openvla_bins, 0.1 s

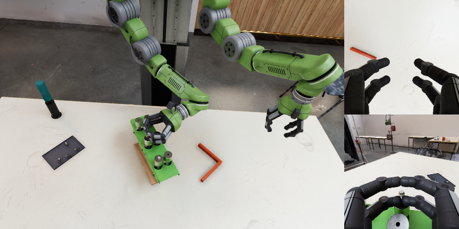R -97 77 766, -81 52 -28, -58 -64 50, 0, tips 18 -7 129, 18 4 129, -18 7 130, -18 -8 130. L 386 49 757, -7 66 75, 93 32 -20, 42, tips 18 29 147, 18 -29 147, -18 -29 146, -18 29 147. Base. Camera 1591, 7 -66 -75

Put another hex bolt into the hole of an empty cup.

128 128 128 128 128 128 29 128 126 129 128 131 129 128 131 129 128 125 129 128 128 128 128 128 128 84 128 128 128 128 128 128 128 128 128 128 128 128 128 128 128
